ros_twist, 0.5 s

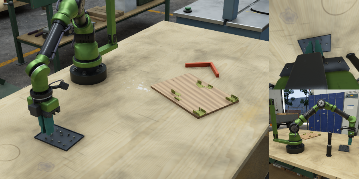R 241 -455 821, 0 0 -100, -100 -8 0, 11. Camera 1064 -1059 1503, -53 70 -48, 80 59 -2

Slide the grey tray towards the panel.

twist: {linear: {x: 0.028, y: 0.010, z: -0.004}, angular: {x: 0.00, y: 0.00, z: -0.01}}
gripper: {position: 0.011}
